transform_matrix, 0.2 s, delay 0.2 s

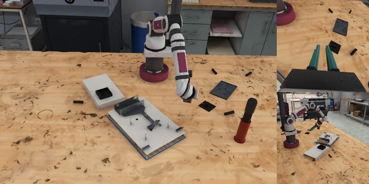R 303 177 79, -70 31 -65, 35 94 8, 19. Camera 1276 -46 815, -80 -3 -60, -4 100 0
matrix: -0.628 0.345 -0.697 0.303 0.169 0.935 0.311 0.177 0.760 0.078 -0.646 0.079; gripper: 0.019

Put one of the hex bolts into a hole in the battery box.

matrix: -0.546 0.219 -0.808 0.255 0.071 0.974 0.216 0.257 0.835 0.061 -0.548 0.070
